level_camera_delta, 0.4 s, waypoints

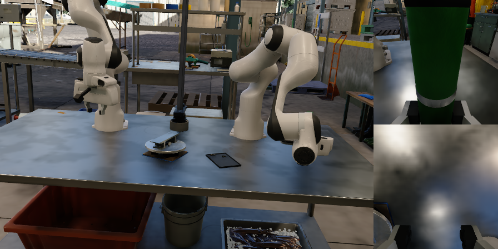R -354 357 1449, 0 100 1, -89 0 46, 51. L 509 429 1441, 33 3 94, 94 0 -33, 30. Camera 1309, 1 27 96, 100 -4 0

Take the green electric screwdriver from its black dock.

R516488502499492500503 L500490500500500500470
